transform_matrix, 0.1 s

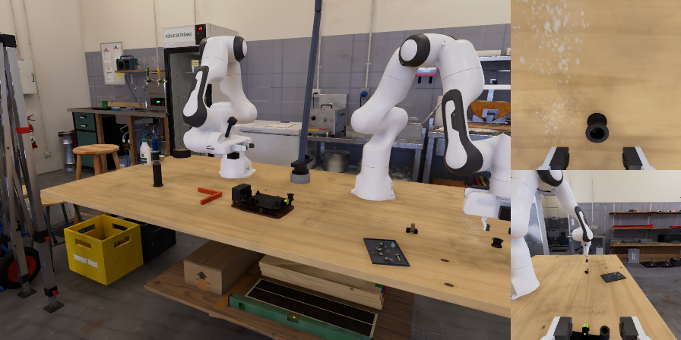R 461 -49 1009, 0 100 0, 100 0 0, 44. L 373 768 817, 0 0 -100, -3 100 0, 50. Camera 1516 540 1229, -86 -45 -25, -47 88 0
right matrix: 0.005 1.000 0.002 0.461 0.003 -0.002 1.000 -0.049 1.000 -0.005 -0.003 1.009; gripper: 0.044
left matrix: -1.000 -0.026 0.000 0.373 -0.026 1.000 0.000 0.768 0.000 0.000 -1.000 0.817; gripper: 0.050

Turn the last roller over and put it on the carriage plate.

right matrix: 0.004 1.000 0.001 0.461 0.005 -0.001 1.000 -0.049 1.000 -0.004 -0.005 1.009
left matrix: -1.000 -0.026 0.000 0.374 -0.026 1.000 0.000 0.768 0.000 0.000 -1.000 0.816; gripper: 0.044
